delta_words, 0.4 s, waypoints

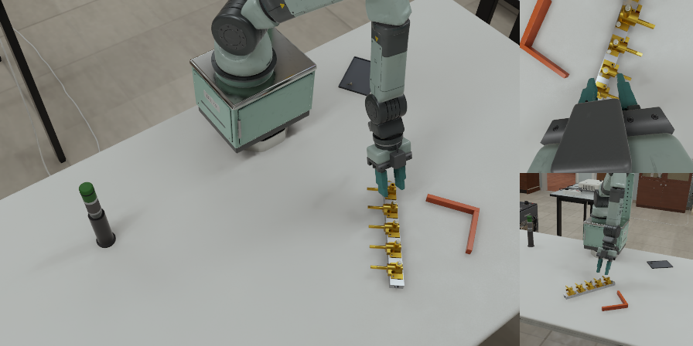R 319 1185 877, 17 92 -34, -90 0 -44, 38. Camera 1276, 0 79 61, 100 0 0

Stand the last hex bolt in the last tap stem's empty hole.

R right 3 up 12 away 8 tipright 1
